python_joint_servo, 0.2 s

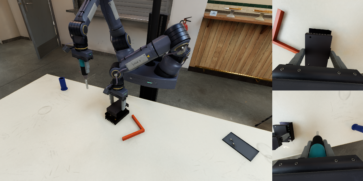R joints -11 14 -18 109 -19 56 15, 402 -282 1011, 0 0 -100, -18 -98 0, 33. L joints -13 65 28 90 -55 56 -125, 438 -61 851, 0 0 -100, -29 -96 0, 76. Torso joints 542. Base. Camera 1037 223 1420, -78 -24 -57, -33 94 6
right.servo_j([-0.189, 0.239, -0.308, 1.910, -0.333, 0.985, 0.257])
right.gripper.move(0.033)
left.servo_j([-0.234, 1.131, 0.488, 1.575, -0.960, 0.970, -2.182])
left.gripper.move(0.076)
torso.move(0.542)
base.move(0.000, 0.000, 0.000)

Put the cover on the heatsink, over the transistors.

right.servo_j([-0.190, 0.237, -0.308, 1.910, -0.333, 0.988, 0.257])
right.gripper.move(0.000)
left.servo_j([-0.230, 1.138, 0.482, 1.576, -0.968, 0.960, -2.180])
left.gripper.move(0.070)
